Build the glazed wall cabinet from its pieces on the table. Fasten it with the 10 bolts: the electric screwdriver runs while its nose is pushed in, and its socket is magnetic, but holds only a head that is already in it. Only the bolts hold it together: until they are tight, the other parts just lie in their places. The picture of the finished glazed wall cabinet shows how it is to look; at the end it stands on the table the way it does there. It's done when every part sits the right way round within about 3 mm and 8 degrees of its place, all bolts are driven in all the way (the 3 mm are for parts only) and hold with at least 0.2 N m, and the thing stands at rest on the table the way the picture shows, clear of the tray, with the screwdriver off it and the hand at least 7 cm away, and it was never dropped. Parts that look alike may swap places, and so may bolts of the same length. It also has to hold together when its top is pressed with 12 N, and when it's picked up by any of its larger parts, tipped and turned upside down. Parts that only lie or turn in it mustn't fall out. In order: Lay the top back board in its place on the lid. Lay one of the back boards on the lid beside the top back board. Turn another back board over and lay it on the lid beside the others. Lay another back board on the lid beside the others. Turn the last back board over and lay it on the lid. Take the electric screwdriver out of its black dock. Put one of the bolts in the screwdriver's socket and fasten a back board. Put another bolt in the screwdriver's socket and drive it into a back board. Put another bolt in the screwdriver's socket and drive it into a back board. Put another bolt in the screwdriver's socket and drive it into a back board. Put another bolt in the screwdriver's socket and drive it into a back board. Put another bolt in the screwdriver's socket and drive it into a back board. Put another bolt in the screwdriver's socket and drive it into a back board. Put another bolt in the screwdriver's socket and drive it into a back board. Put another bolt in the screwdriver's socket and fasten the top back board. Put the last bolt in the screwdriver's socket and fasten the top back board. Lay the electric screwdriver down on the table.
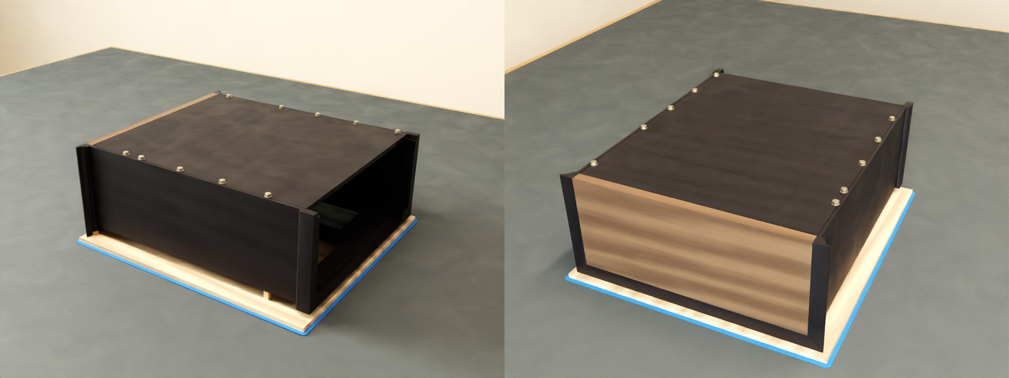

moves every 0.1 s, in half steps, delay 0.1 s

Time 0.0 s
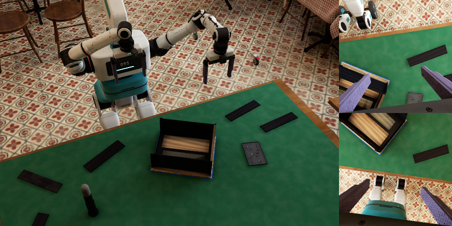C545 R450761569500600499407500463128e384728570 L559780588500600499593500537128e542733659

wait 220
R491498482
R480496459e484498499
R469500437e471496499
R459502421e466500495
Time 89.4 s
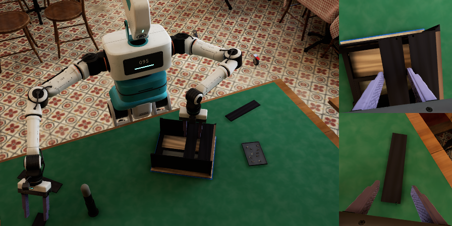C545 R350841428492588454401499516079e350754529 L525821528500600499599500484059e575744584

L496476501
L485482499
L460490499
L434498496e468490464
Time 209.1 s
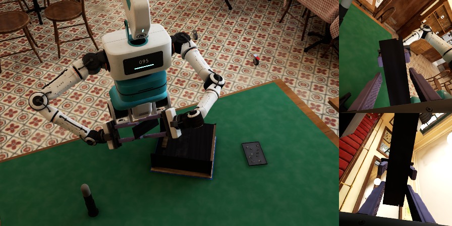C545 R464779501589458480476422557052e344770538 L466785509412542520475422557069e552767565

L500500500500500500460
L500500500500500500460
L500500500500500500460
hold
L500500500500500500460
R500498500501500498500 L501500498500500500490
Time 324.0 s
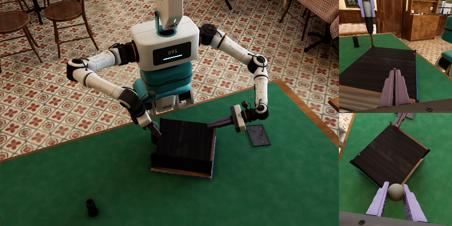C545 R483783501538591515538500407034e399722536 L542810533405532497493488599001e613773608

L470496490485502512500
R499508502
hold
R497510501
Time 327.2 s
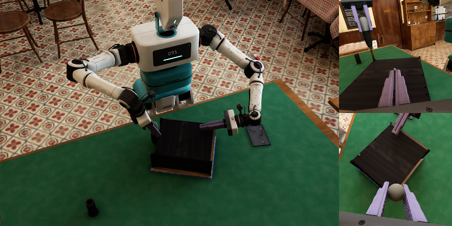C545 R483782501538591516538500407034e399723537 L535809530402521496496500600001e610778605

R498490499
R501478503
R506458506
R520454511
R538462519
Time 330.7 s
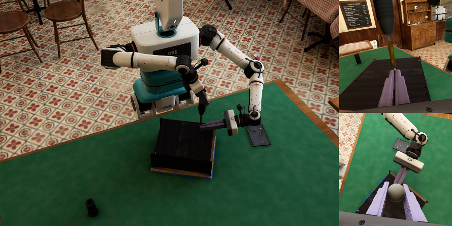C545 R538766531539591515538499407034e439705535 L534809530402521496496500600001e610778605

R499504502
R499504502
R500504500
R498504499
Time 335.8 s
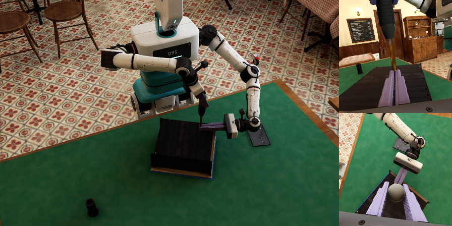C545 R538768531538591515538500407034e439706534 L534809531400504496496500600010e606785605

hold
L502498501
R500496500 L515498499500502500500
R498492499 L534498499
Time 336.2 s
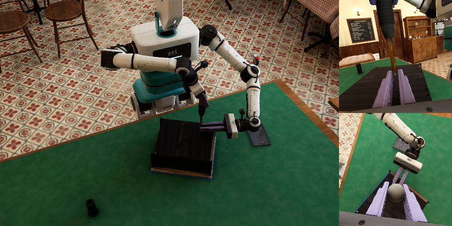C545 R538768531538591515538500407034e439706534 L535809531400504496496500600013e606785605

R497478503 L544502500498500493500
R496460507 L552504503494500481500
R489460513 L566508505488502468500
R476476521 L582512507485504457500
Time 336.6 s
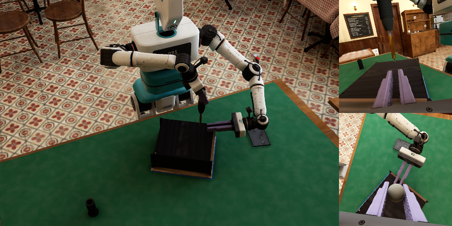C545 R538763532539591515538499407034e438705535 L545810531401514497497504600013e608781605

R462500531e458486511 L597514508484506452500
R449520544 L604514510483508450500
R440532553 L609514509484510448500
R434536558 L609514508484510448500e520442505
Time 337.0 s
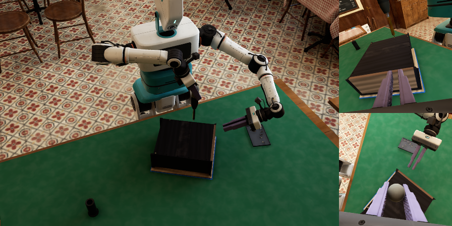C545 R528764541539591515537499407034e429702538 L568813533412548497506516599013e614770607

R439536555 L610512506486512449500
R449532546 L611512504488514449500
R464528532 L609514503490516448500
R481524519 L607514503490516448500
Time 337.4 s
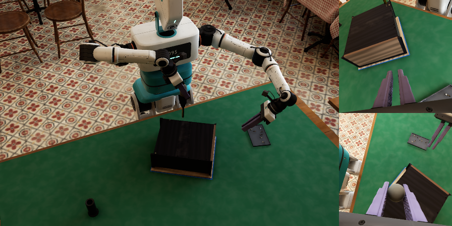C545 R516772552539591515537499407034e416702540 L592816534437577498523521595013e617759608

R492516510 L600520504491516451500
L589528507493516453500
L580546508495518452500
L574564506498518451500
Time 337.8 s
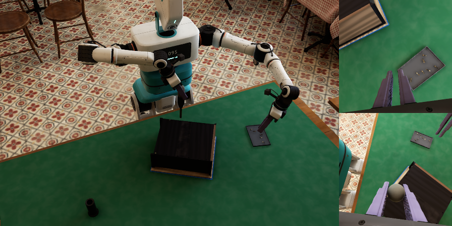C545 R514776554539591515538500407034e414703540 L614821535469595498541515590013e618753609

L561570506498516457500
L545568505499514466500
L526562505500508477500
L508556501
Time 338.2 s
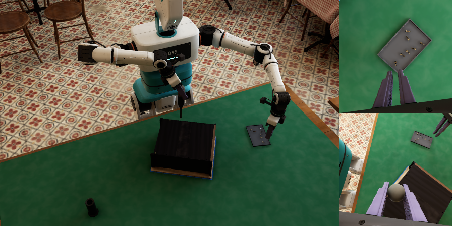C545 R514775554539591515538500407034e414703540 L626836536498600500554501584013e619755610

L502540501
L500516500
hold
hold
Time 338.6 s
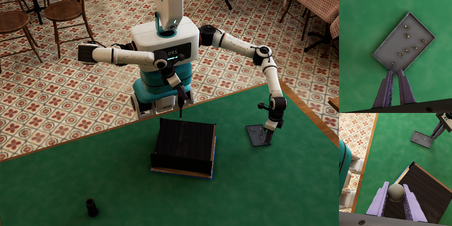C545 R514775553539591515538500407034e414703540 L627843536501600500554500584013e618758609

hold
hold
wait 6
R498502499 L497502503
R494510500 L489506507
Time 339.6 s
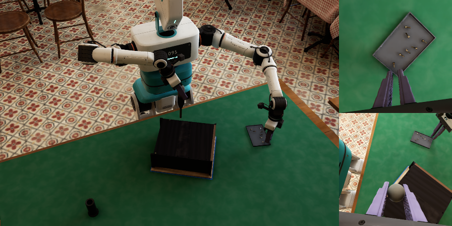C545 R514776553539591515538500407034e414703540 L627842536500600499554500584013e618758609

R493514502 L482512509
R496512501 L480514510e503496505
R500508500 L480514510
R503504499 L482512509
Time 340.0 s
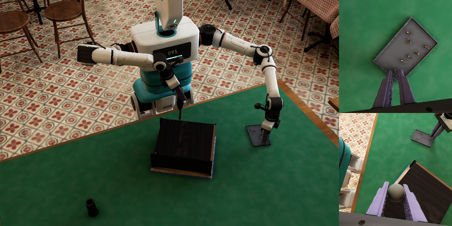C545 R513778554539591515538500407034e414704540 L623845538501600499554500584013e619758611

R500502500 L487510506
R500500500 L495508503500502500500
R500502500 L497510501
R500502500 L500508500
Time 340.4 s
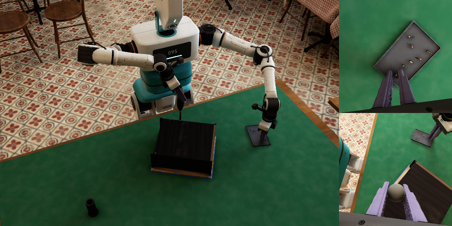C545 R514779553539591515538499407034e414704539 L621847539501600499555500583013e619758612

R500504500 L500506500
R500504500 L497506501
R500504500 L497508501
L499510502
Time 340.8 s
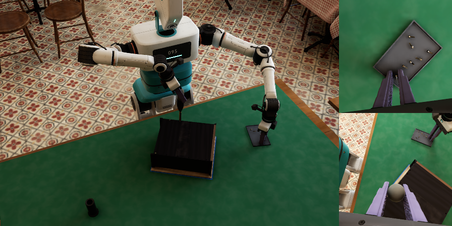C545 R514781553539591515538500407034e415704539 L621848539501600499555500583013e619759612

L499512502
hold
hold
hold
L500504500500500500486
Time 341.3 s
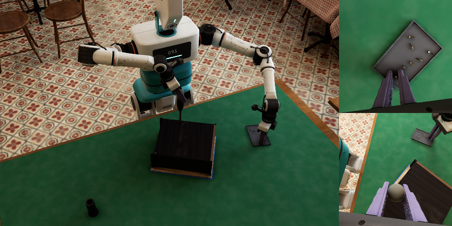C545 R514781554539591515538500407034e415704539 L621849540501600499555500583013e619759612

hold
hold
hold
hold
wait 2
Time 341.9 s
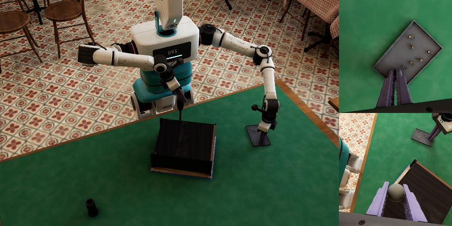C545 R514781553539591515538500407034e415704539 L620849540501600499555500583006e619759612

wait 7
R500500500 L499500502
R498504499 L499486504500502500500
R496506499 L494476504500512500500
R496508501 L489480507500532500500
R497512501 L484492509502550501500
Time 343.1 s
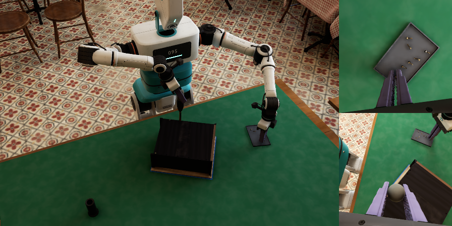C545 R514781553539591515538499407034e414704539 L619846540501600499561500579006e619758613

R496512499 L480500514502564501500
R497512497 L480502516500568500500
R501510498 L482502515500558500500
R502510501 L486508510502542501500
